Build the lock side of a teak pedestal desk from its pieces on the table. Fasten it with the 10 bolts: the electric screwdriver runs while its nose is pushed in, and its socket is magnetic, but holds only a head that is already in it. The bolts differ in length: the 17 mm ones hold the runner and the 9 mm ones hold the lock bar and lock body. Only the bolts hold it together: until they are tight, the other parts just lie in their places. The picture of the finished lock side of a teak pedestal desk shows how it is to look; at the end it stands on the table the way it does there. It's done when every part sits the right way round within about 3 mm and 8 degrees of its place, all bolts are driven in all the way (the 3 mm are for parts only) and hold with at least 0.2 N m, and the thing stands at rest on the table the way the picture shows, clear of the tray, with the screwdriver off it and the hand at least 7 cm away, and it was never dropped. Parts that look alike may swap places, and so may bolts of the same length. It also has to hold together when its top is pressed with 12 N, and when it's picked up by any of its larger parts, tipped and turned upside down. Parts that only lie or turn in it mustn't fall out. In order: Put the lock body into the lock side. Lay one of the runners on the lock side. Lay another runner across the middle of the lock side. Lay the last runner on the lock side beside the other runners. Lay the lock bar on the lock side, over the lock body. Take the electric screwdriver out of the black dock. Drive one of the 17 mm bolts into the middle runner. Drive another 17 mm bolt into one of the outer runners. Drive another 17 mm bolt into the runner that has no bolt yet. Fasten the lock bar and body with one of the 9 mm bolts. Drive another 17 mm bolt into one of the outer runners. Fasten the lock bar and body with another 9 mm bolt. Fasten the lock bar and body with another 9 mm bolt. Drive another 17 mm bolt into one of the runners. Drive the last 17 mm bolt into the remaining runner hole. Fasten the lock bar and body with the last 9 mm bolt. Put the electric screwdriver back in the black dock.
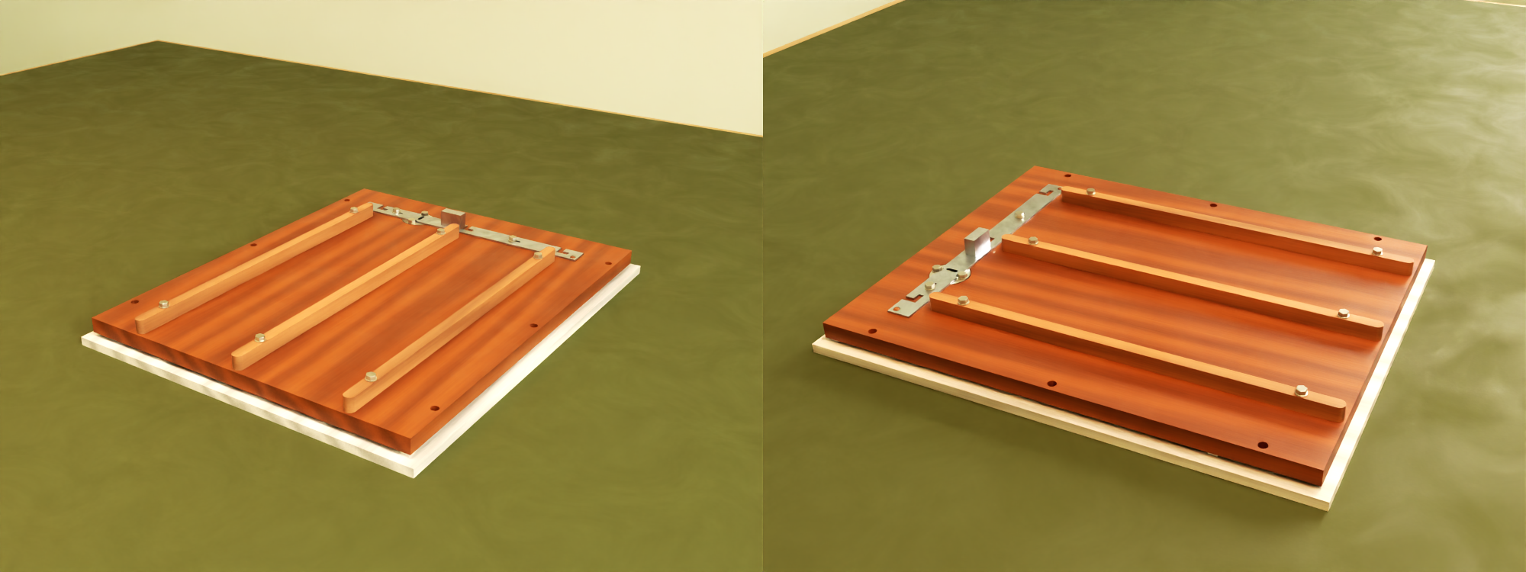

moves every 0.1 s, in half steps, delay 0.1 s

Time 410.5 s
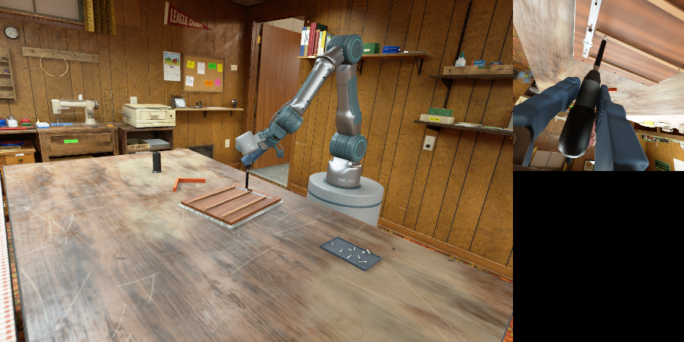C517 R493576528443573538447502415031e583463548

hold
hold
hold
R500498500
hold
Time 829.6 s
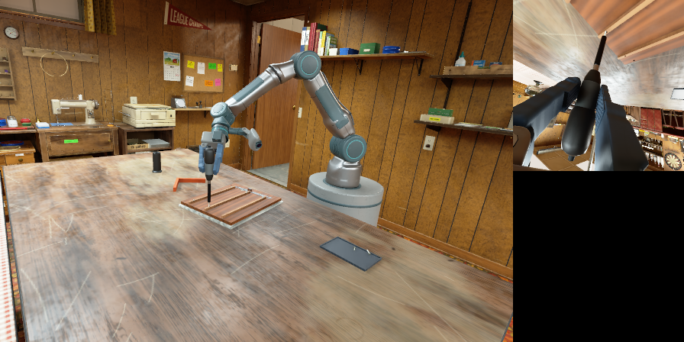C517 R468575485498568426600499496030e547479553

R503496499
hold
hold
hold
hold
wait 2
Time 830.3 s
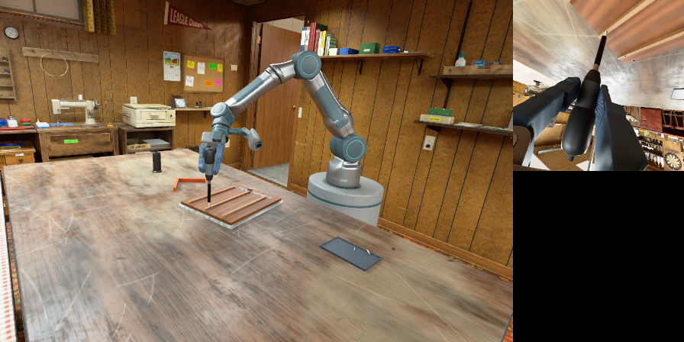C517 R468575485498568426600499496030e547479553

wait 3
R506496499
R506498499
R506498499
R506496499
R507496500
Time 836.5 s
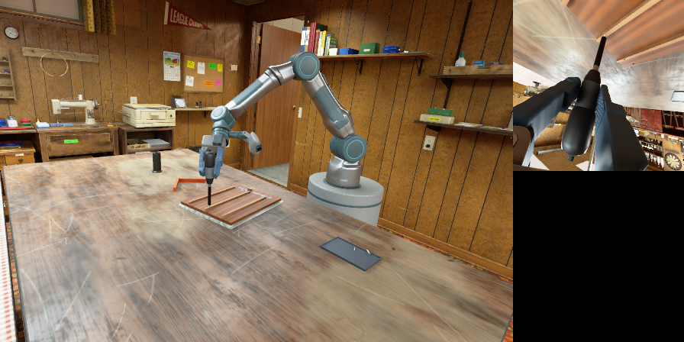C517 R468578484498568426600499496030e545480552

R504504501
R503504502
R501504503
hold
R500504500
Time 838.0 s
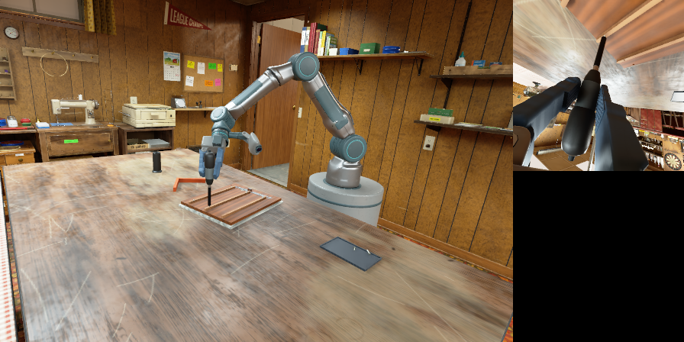C517 R468579484498568426600499497030e545481552

hold
R503504499
hold
hold
R503504499
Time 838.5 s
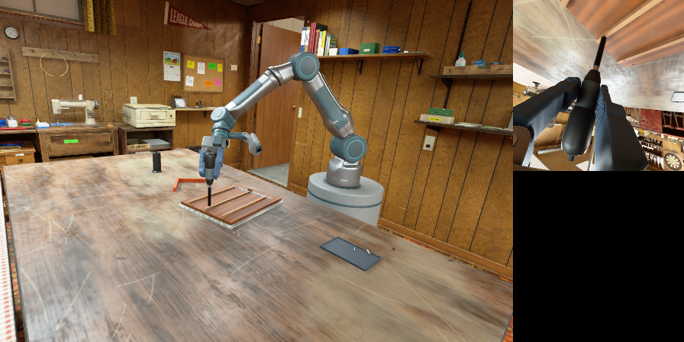C517 R468579484498567426600499497030e545481552

hold
R503506499
hold
hold
hold
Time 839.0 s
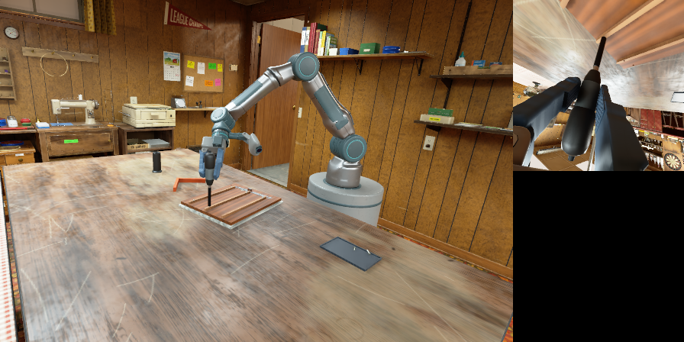C517 R468580485498567426600499497030e545481552

hold
hold
hold
R503504499
hold
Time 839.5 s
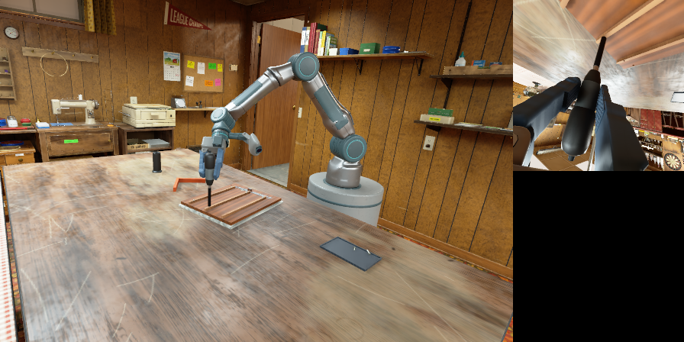C517 R468580485498567426600499497030e545481552

hold
R503504499
hold
R503506499
hold
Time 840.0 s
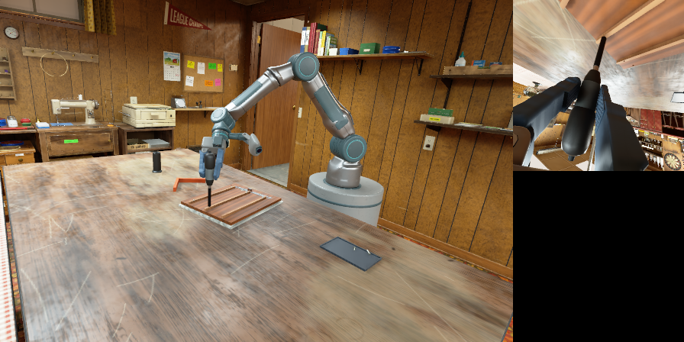C517 R468580485498567426600499497030e545481552

hold
hold
hold
hold
hold
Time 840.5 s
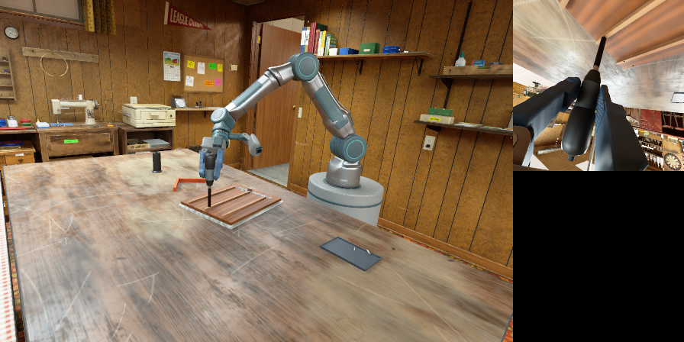C517 R468580485498567426600499497030e545481552

hold
R503504499
hold
R501506498
R501504498
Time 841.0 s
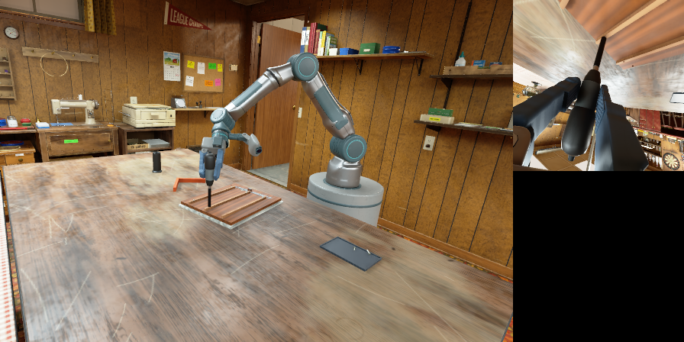C517 R468580485498567426600499497030e544481552

hold
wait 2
R503506499
hold
R503504499
hold
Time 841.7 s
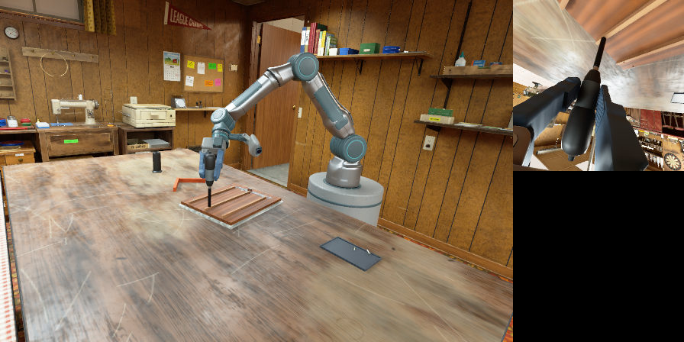C517 R468580485498567426600499497030e544481552

hold
hold
hold
hold
hold
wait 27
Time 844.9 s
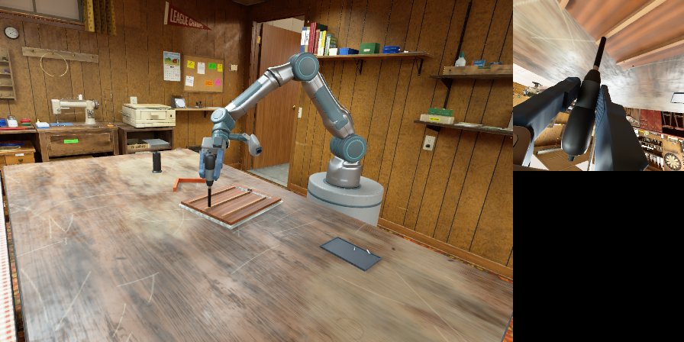C517 R468580485498567426600499497030e544481552

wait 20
R501496498
R501478498
R504458498502500501500
R512436496502502504500
R531428487502500504500
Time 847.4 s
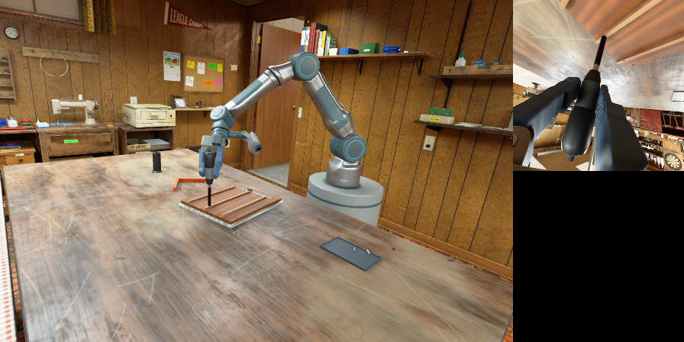C517 R469574484498569428600499496030e548478552

R556442470503498499500
R579466454507496493500
R590482445511494491500
R592488441514494490500
R591490440516494491500
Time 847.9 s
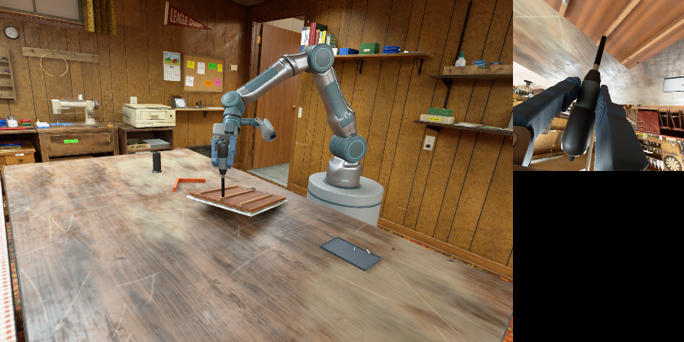C517 R485567474503574433600495499030e561471549

R589492442517494489500
R589498442516494491500
R588502444517496492500
R588502444518496495500
R589502446517496497500
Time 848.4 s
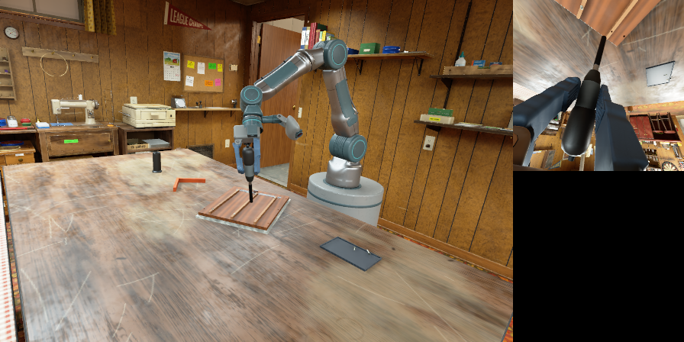C517 R507567459511583445599487501030e570469542

R591502447516494498500
R594502450516496498500
R594502452514496500500
R595504455513496502500
R595504455512496503500
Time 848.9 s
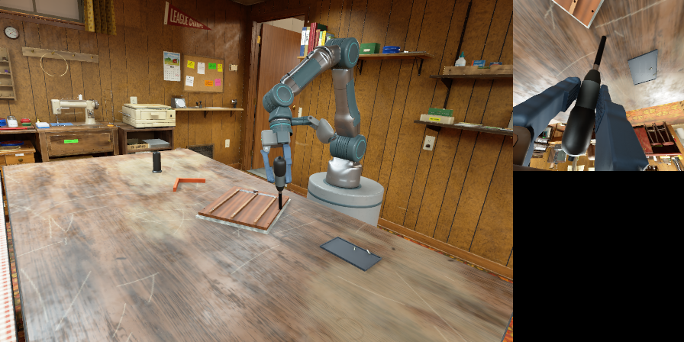C517 R530569446513590458599486502030e579467536

R596504454512496503500
R597502452509496504500
R597500452508496506500
R595500455507496504500
R591498457506496506500
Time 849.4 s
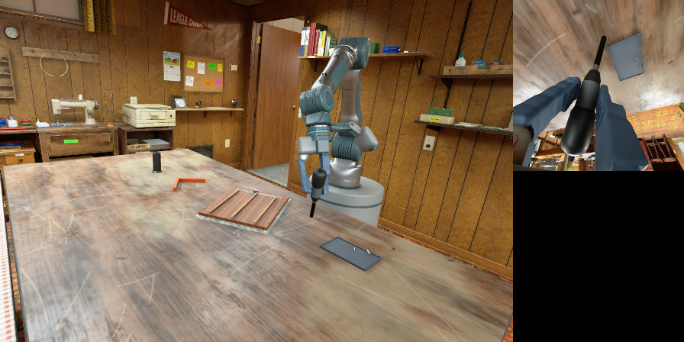C517 R557571432510595469600491504030e588468529

R589498461503496507500
R591498465503496507500
R592502470503494507500
R589506471501494506500
R586512469501494506500
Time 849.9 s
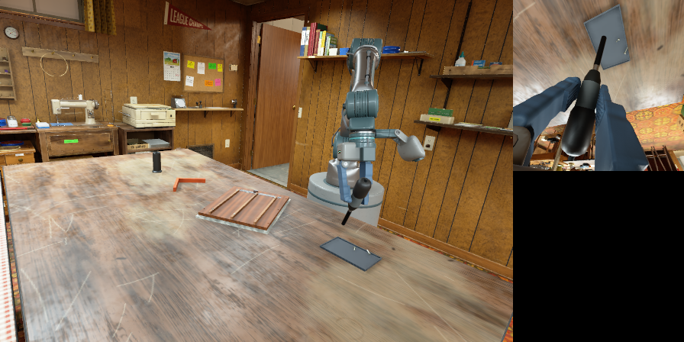C517 R578572423505596473600497507030e597469524

R578518470502496504500
R567528472503496502500
R551536478503498502500
R530542484506500502500
R513544492506502502500
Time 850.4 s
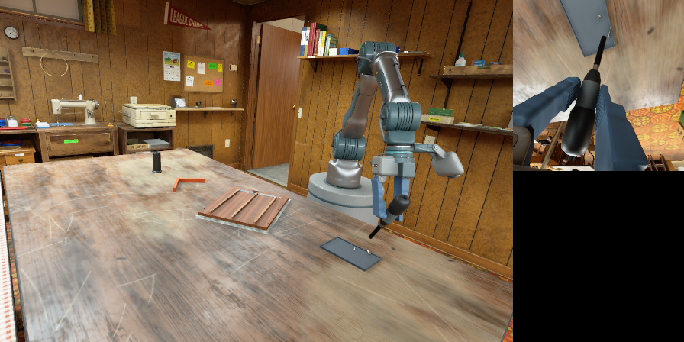C517 R595580415502597476600500510030e602474514

R503542499
R499532504
R499522504
R501512503
hold
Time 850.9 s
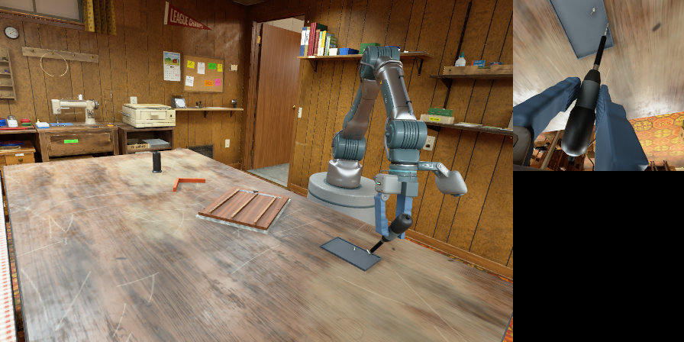C517 R596589414502598478600500509030e602477510

hold
hold
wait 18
R500492500
R501490496498500499500
R502492494
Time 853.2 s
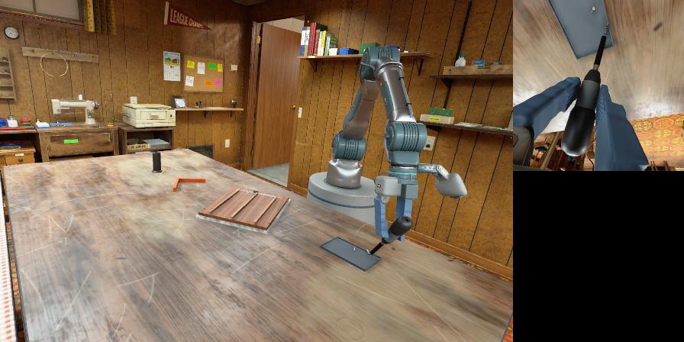C517 R596589414502598478600500509030e602477509

R501496496497502501500
hold
hold
hold
hold
hold
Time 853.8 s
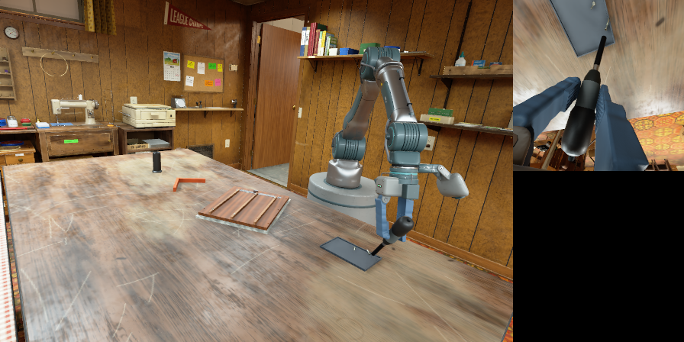C517 R596590413502597477600500508030e602477509

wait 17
R500492507500498500500
R499490509
R499492509
R500498507501500498500
hold
hold
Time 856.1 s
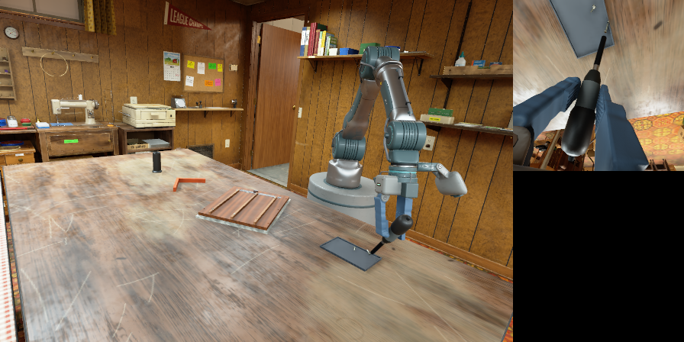C517 R596589414503597478600499509030e602477510

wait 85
R498496506
R499496509
R498496511
R498496511
R497498508
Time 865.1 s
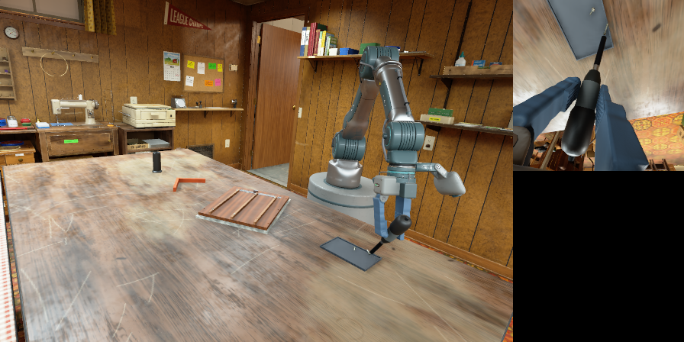C517 R595590415503597478600499509030e601476511

R499500504
R501500503
R501500503
R499500504
hold
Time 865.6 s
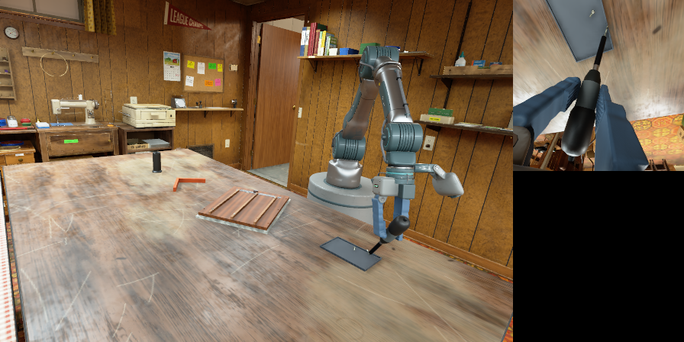C517 R595591416503598478600499509030e601476510

R499498504
R499498504
R499498504
R499498504
R499498504
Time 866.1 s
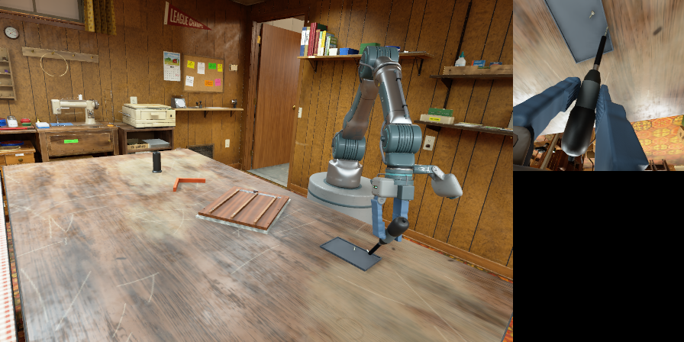C517 R595591416503598478600499509030e601476510

R501500506
R501496503
hold
hold
hold
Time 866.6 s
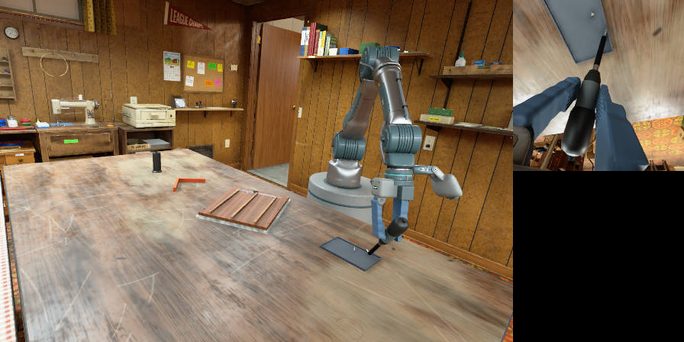C517 R595592416503598478600499509030e601476510

hold
hold
hold
hold
hold
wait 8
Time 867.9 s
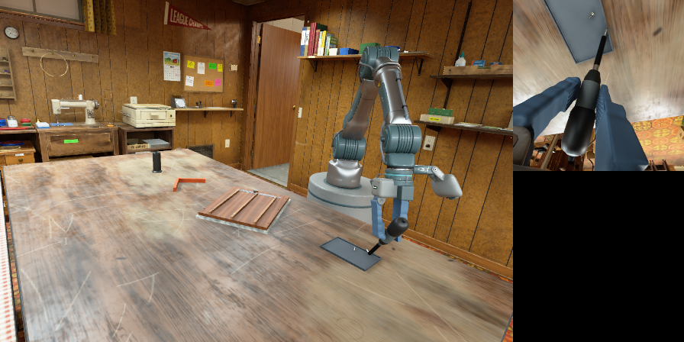C517 R595592416503598478600499509030e601476510

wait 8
R497496501497502501500
R494496501497506501500
R489498498499512502500
R485498497500518500500
R479496496500524500500
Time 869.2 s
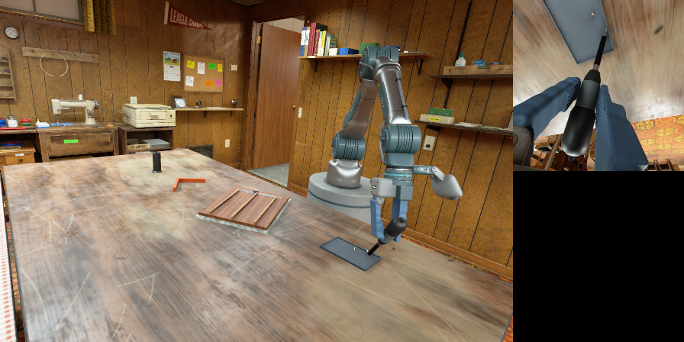C517 R594592416501598478600500503030e601477509

R473496497497530501500
R473496497497532501500
R472496498497532501500
R472496498497530501500
R471496500499530502500
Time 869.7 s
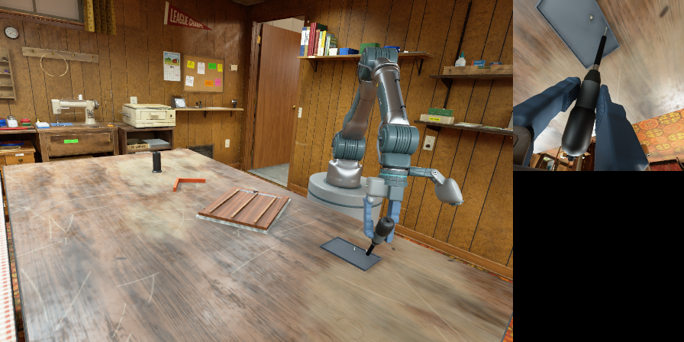C517 R586592414495598479597499474030e600478509

R472498503499532502500
R472496503499532502500
R473496504497532501500
R475496505497530501500
R477498509499530502500
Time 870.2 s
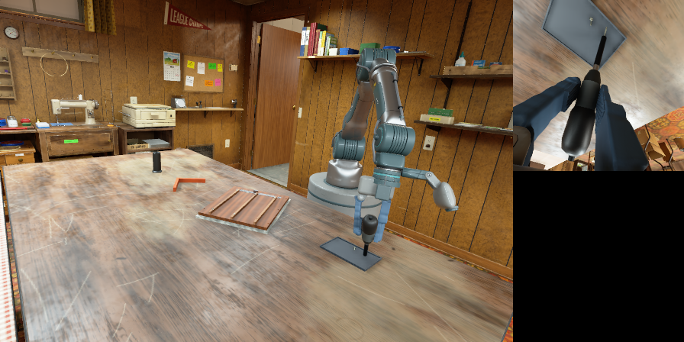C517 R580592415490598481587499450030e598478508

R478498512499530502500
R478498514499532502500
R479498517499532502500
R482498517499532502500
R482496517499530502500
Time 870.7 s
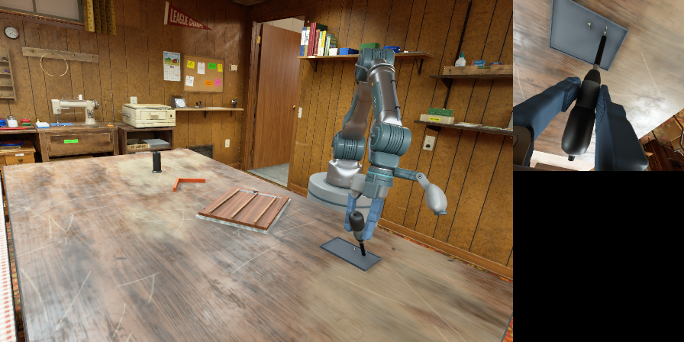C517 R574592417485598485570499428030e597478508

R487496513499522502500
hold
hold
hold
R501496503499500502500
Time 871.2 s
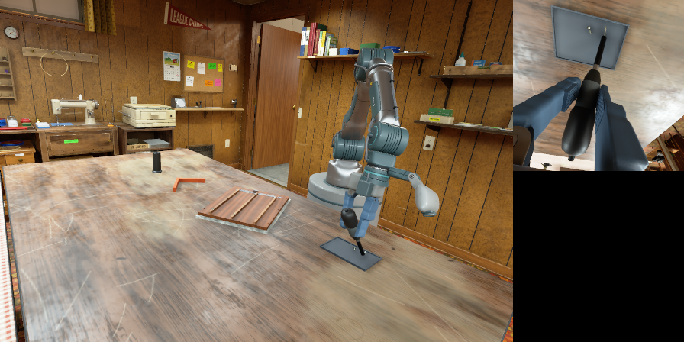C517 R572592419483598486560499420030e597478508

hold
hold
hold
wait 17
R498496499
R497494498503498499500
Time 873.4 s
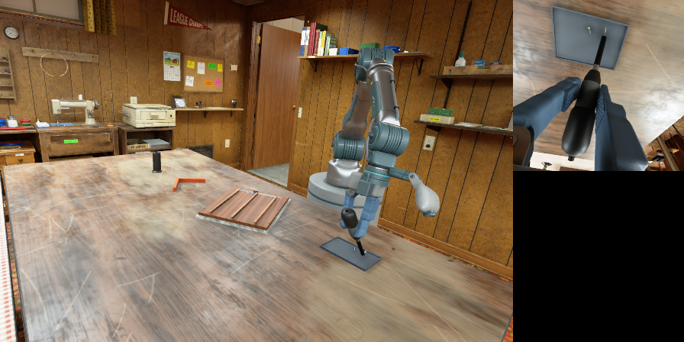C517 R572592419483598487560500420030e597478508

R494494494508498496500
R495496489512496493500
R493500486514494490500
R494504487513494487500
R491506489513496487500
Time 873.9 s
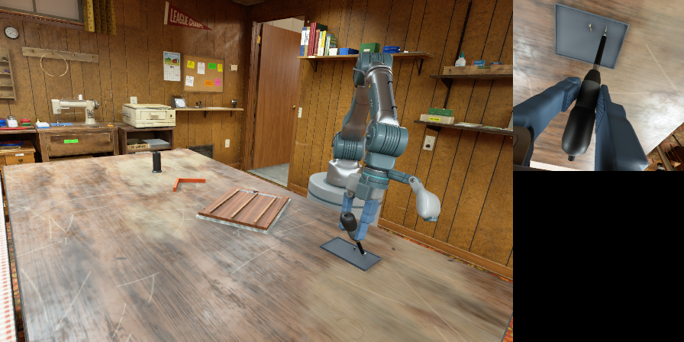C517 R571592416490599496563503422030e594484502

R491506492512494486500
R491506492512494486500
R491506492510494485500
R493508493509494487500
R494508491507494486500
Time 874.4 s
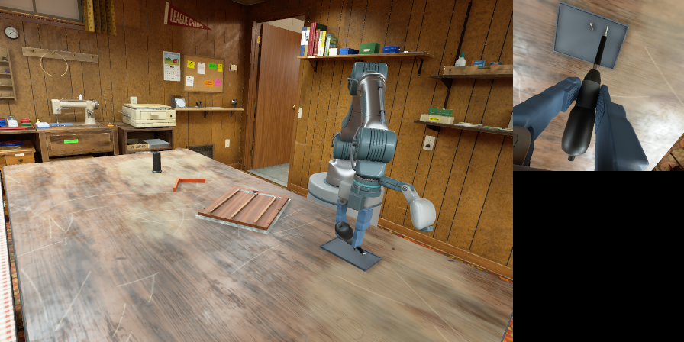C517 R568595413503600506567503426030e588492494

R494508491506494487500
R494508491505496489500
R498506496503498492500
R500500500502498497500
hold
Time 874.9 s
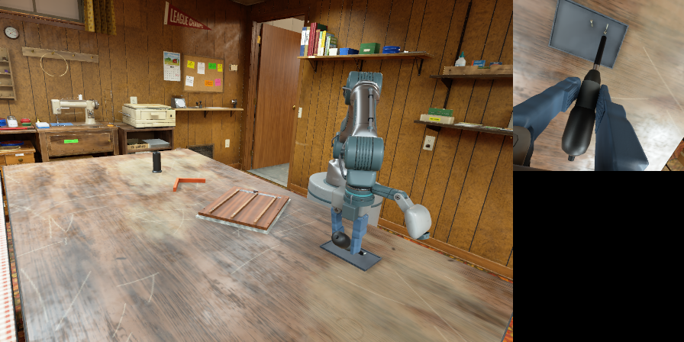C517 R567598411511599510570500429030e585498490

hold
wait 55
R502494504
R506494506
R509496508
R511500509
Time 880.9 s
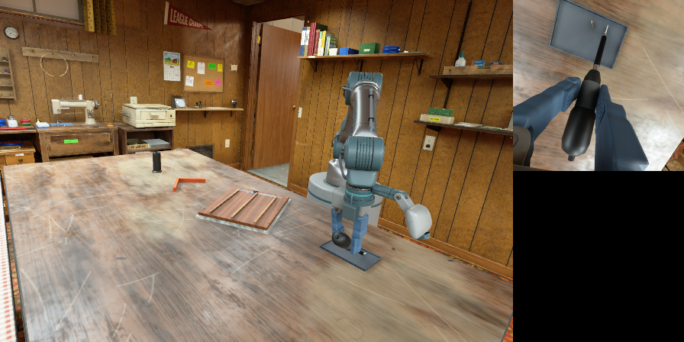C517 R568598411511599510570500429030e585498490

R508500510
R506500506
R502500504
R502500504
R501500506
